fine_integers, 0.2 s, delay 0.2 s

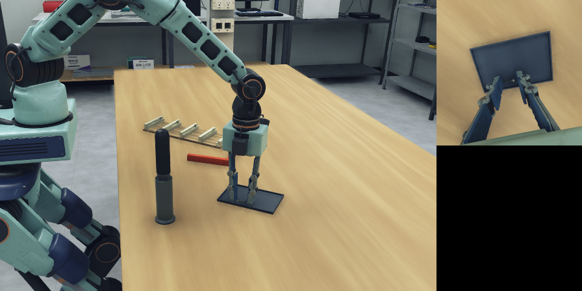R 510 -232 785, 0 1 -100, 83 -55 -1, 31. Base. Camera 230 -1149 1330, 21 89 -40, 97 -22 2
51027,-23156,78479,-27619,-14835,12,3097,0,0,0

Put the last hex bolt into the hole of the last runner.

51026,-23154,78577,-27672,-14736,13,1901,0,16,0
